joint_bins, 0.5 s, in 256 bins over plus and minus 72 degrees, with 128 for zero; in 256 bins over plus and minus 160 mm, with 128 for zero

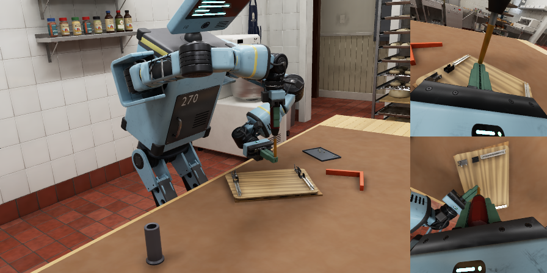R joints 129 12 -102 93 104 -81 33, 471 0 990, 0 1 -100, 71 -71 0, 30. L joints 98 14 -131 115 -27 -92 -59, 461 4 849, 92 -35 -16, -35 -94 0, 1. Torso joints 428. Base. Camera 1174 -1157 1352, -64 71 -29, 75 65 -6

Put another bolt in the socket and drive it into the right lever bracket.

124 128 131 128 125 126 92 1 127 128 128 127 128 128 129 0 131 128 128 128
